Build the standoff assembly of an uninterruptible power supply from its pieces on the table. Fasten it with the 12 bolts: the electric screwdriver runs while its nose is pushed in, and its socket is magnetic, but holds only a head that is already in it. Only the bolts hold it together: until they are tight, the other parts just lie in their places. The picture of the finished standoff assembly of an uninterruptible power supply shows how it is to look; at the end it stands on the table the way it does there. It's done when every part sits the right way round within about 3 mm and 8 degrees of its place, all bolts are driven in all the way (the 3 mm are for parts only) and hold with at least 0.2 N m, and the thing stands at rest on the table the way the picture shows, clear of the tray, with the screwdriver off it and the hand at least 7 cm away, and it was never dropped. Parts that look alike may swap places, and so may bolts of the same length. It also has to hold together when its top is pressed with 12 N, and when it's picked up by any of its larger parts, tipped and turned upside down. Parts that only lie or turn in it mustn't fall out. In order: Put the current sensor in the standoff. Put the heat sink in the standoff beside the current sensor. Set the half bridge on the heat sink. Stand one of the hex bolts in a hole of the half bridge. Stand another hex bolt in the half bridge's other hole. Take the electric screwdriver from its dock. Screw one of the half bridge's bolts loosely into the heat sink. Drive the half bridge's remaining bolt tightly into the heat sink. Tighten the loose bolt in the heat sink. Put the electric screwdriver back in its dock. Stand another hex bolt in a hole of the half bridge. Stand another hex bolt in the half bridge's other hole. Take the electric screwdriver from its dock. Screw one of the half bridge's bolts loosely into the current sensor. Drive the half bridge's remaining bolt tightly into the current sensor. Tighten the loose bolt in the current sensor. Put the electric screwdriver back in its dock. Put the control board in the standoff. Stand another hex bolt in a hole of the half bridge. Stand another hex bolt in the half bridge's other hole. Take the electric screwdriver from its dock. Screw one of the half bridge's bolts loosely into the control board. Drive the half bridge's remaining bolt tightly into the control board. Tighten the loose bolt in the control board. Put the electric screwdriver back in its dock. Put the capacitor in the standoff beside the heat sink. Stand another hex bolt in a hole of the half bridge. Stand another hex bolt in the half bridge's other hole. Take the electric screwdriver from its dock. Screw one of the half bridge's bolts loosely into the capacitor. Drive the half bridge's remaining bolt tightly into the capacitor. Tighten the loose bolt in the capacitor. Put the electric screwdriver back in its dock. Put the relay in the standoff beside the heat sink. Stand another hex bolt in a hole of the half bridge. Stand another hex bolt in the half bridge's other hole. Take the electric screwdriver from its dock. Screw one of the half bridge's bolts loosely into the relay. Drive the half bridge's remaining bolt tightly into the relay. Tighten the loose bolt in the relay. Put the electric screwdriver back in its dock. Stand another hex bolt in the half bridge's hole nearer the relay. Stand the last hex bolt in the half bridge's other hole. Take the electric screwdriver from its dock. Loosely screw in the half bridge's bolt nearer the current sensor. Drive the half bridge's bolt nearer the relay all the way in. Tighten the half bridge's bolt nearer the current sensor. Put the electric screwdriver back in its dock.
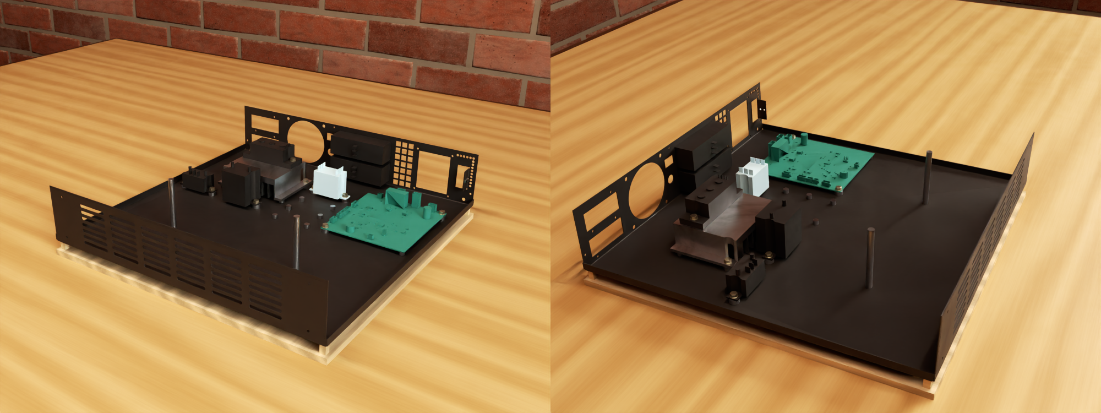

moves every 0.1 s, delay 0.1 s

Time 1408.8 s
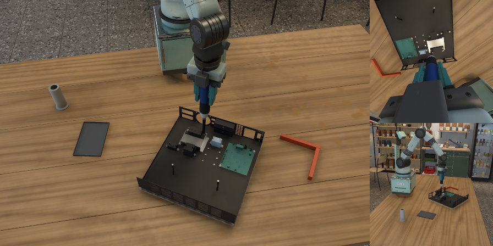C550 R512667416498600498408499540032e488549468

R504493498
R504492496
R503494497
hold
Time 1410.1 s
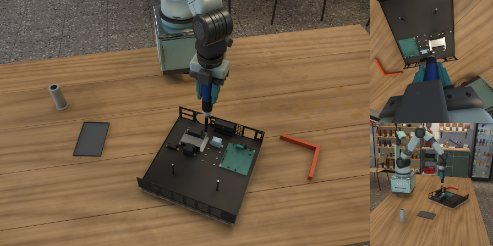C550 R514664415498600498408499540032e488549469

hold
hold
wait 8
R499500500
R499501501
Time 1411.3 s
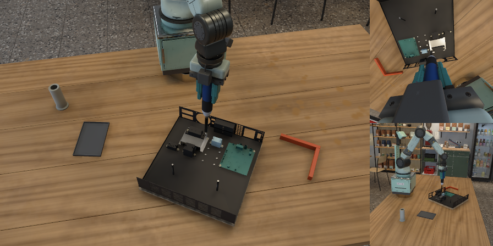C550 R514664415498600498408499540032e488549469

R499502501
R499503501
R498503502
R498503502
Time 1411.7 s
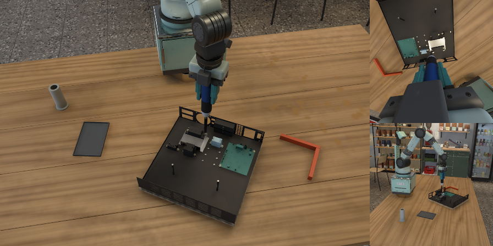C550 R514665415498600498408499540032e488549468

R499502501
R499502501
R499502501
hold
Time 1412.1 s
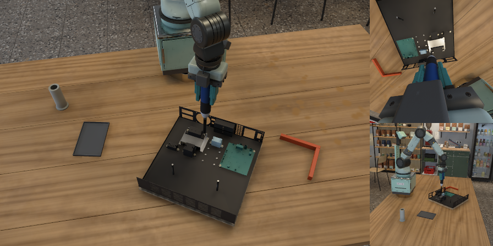C550 R513666416498600498408499540032e488549468

R500500501
R499500501
R499500500
R500501500
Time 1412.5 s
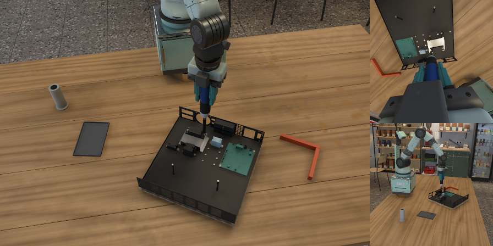C550 R513667416498600498408499540032e488549468

R500501500
R500499500
hold
hold
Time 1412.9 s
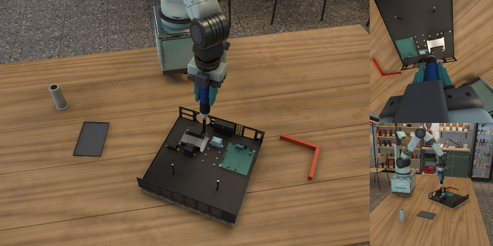C550 R513667416498600498408499540032e488549468

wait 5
R501499499
hold
hold
hold
hold
R499500500
R499501500
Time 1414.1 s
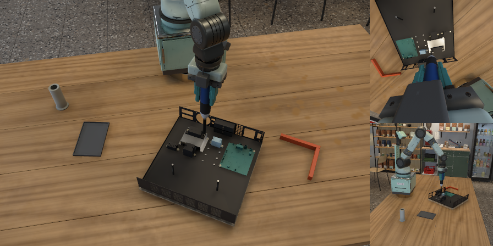C550 R513667416498600498408499540032e488549468

R500499500
hold
hold
hold
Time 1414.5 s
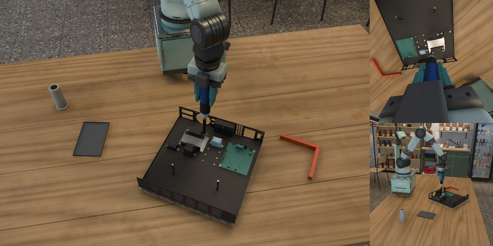C550 R513667416498600498408499540032e488549468

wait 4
R500500500
R500501500500499500500
R501501500500489500500
R501501500500477500500
R500501499500471500500
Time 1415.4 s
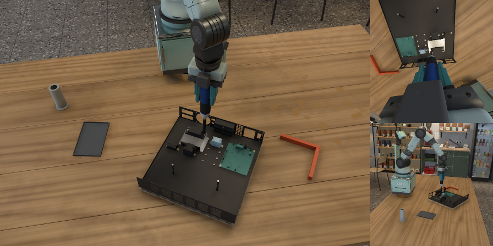C550 R513667416498600498404499528032e488550467

R499501499500470500500
R498501499499469500500
R497501501499469500500
R497501502500471500500
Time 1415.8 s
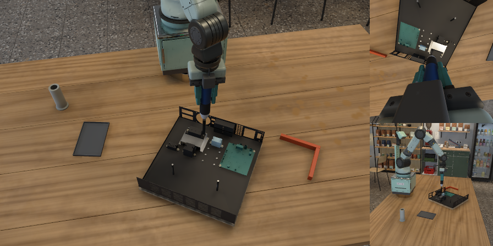C550 R512667416500600497401499483032e483551467

R498501503501471500500e485505497
R500501503501470501500
R501501503500470500500
R502501501501470500500
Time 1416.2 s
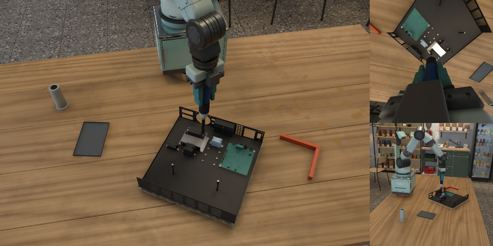C550 R512667416501600497419499441032e477552466

R503501500501470500500
R502501499500470500500e485509493
R501501498500470500500
R500499498500471500500
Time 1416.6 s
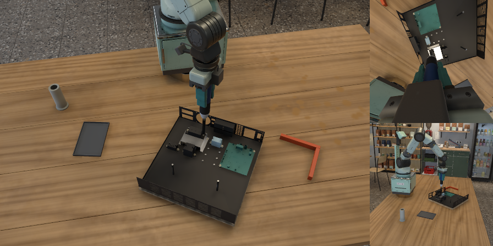C550 R513668416502600499453500412032e472555464

R499498499500472500500
R499499500500482499500
R499499500499494500500
R499499500499499500500
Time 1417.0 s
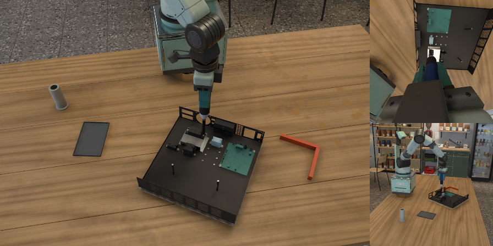C550 R512668416503600500485500401032e467558462

hold
hold
hold
hold
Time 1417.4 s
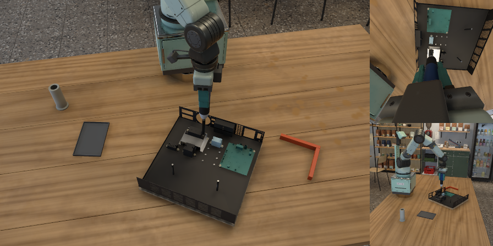C550 R512668416503600500485500401032e467558463

R500500499
R500501499
hold
R500499500
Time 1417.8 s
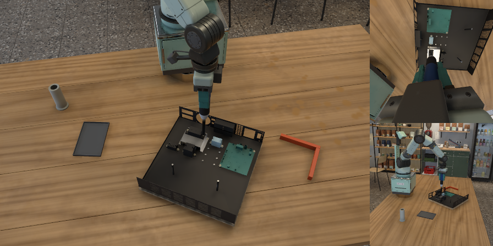C550 R512668416503600500485500401032e467558462

hold
hold
hold
hold
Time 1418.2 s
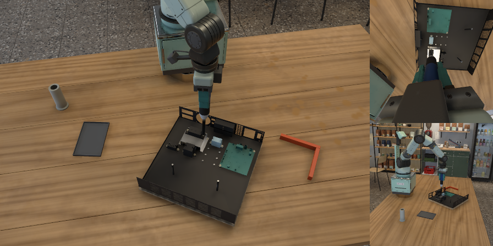C550 R512668416503600500485500401032e467558462

R500500500
R500501500
hold
hold
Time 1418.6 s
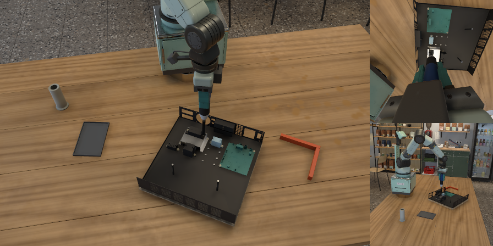C550 R512669416503600500485500401032e467558462

hold
hold
hold
hold
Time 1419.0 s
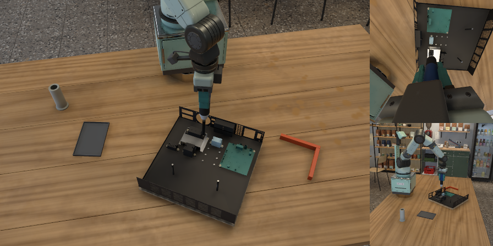C550 R512669416503600500485500401032e467558462

R500501500
hold
hold
hold
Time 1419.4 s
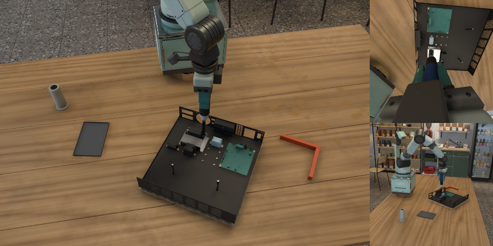C550 R512669416503600500485500401032e467559462

hold
hold
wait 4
R500500499
R500501499
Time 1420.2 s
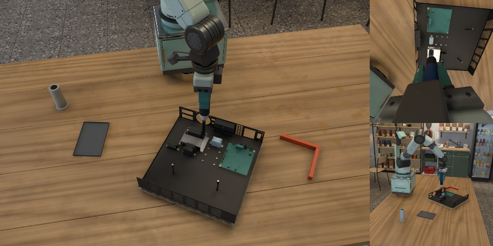C550 R512669416503600500485500401032e467558462

R499502500
R499504500
hold
R500503500
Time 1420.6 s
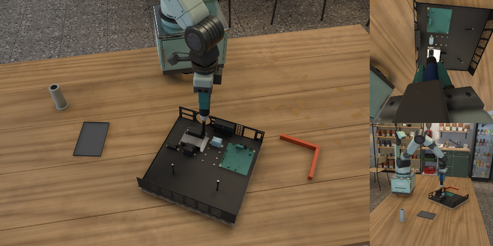C550 R512670416503600500485500401032e467559462

R500503500
hold
hold
hold
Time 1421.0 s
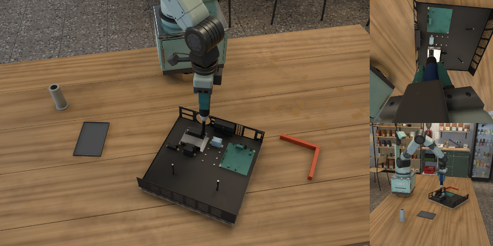C550 R512670416503600500485501401032e467559461

hold
hold
hold
hold
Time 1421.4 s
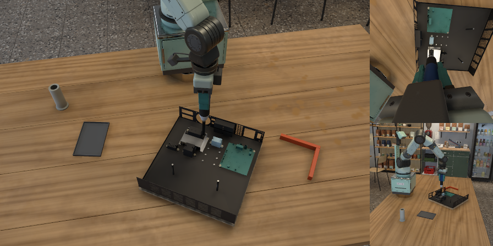C550 R512670416503600500485501401032e467559461

R500501499
R500499499
R500499500
R500500500
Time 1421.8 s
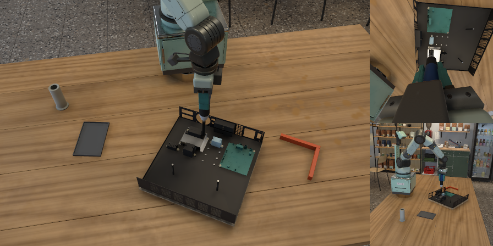C550 R512670416503600500485501401032e467559461

hold
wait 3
R500502500
R501505500
R501506500
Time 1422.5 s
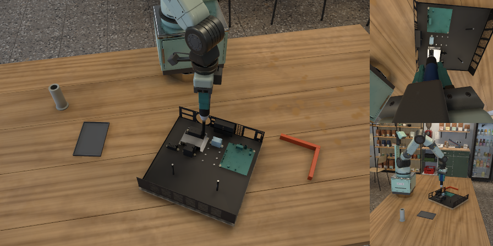C550 R513670416503600500485500401032e467559462

hold
hold
hold
hold
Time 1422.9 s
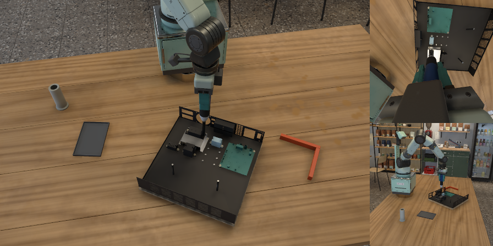C550 R513671416502600500485500401032e468559461

R500504499
hold
hold
hold
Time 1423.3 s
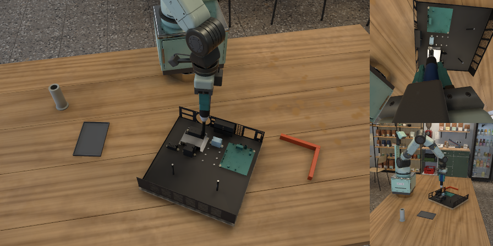C550 R513671416502600500485501401032e468559461

hold
hold
hold
hold
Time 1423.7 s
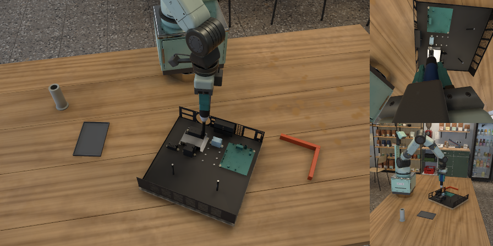C550 R513671416502600500485501401032e467559461

R500503500
hold
hold
hold
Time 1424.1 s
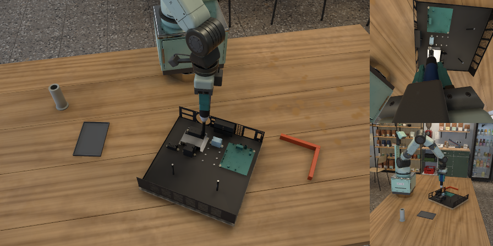C550 R513671416502600500485500401032e468559461

R500503500
hold
hold
R500503499
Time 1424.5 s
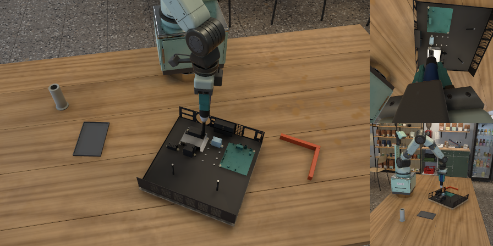C550 R513671416502600500485500401032e468559461

hold
hold
hold
hold
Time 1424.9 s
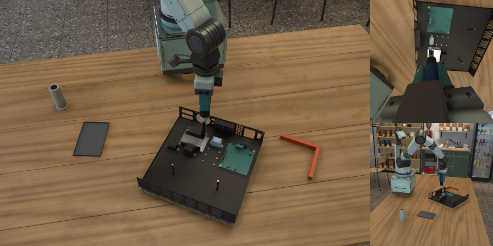C550 R513671416502600500486501401032e468560460

hold
hold
hold
hold
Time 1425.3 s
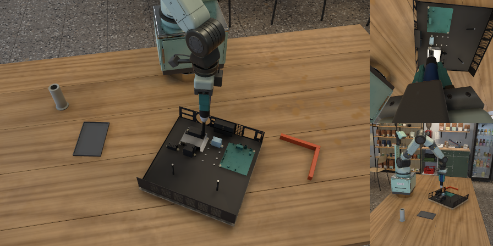C550 R513671416502600500485501401032e468560460

hold
hold
hold
R500502500
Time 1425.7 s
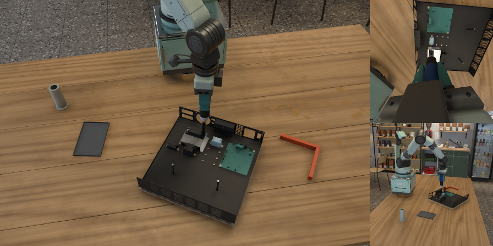C550 R513671416502600500485501401032e468559460

R500501500
R500500500
R500498500
R500497499
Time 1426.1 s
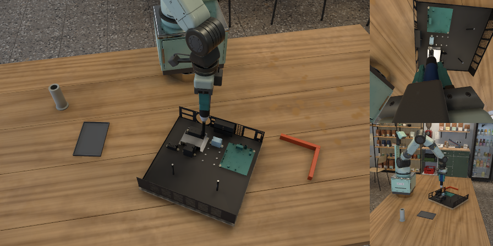C550 R513671416502600500485500401032e468559461

R500496499499500500500
R501494499
R501493499
R501494500
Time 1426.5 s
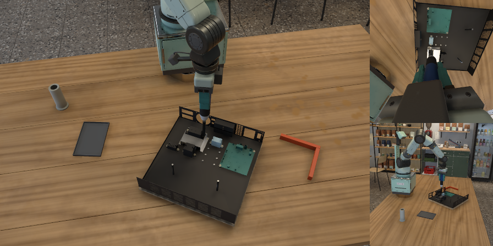C550 R513669416503600499485500401032e468558462

R502494499
R503493499
R503493499
R501490500501502500500
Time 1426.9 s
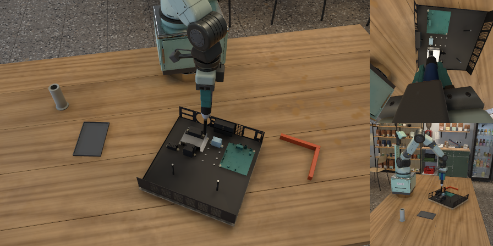C550 R514667416503600499485499401032e468557463

R499485500501505500500
R496485501500513500500
R493489503500523500500
R490494504500530500500
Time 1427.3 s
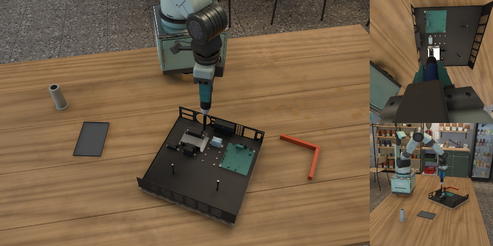C550 R513661416503600499470500404032e469555466

R489497504500532501500
R490499504501533501500e508493508
R490499504501534500500
R490498504500533500500
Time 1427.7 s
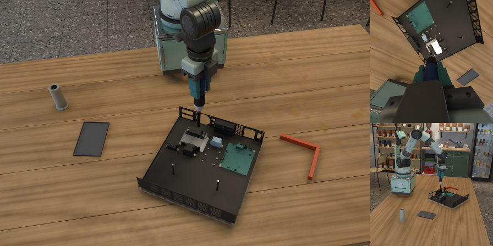C550 R508661418501600499428500430032e473550471

R489498504500534501500
R489499504500533501500
R489499504499533500500
R489499504499534500500
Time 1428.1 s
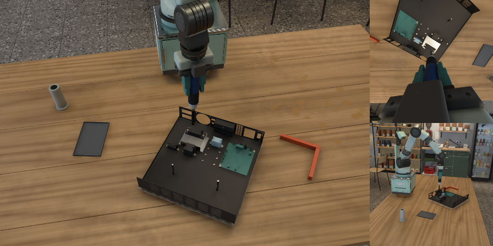C550 R504660420500600498403499474032e477547475

R489498504500534500500
R490499504500531500500
R492501503499528500500e503498503
R493504502499521500500
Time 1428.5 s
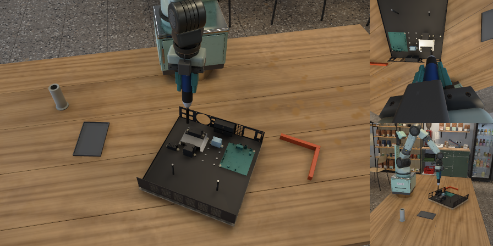C550 R499660421499600498403499523032e481545478

R496508502500512500500
R498508501500506500500
R499503500500502500500
hold
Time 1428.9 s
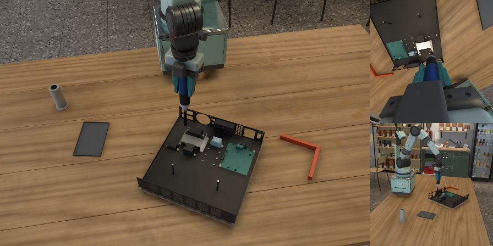C550 R498664422498600497408499540032e481545477

R500499500
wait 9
R501500500
R502502500
R502503501
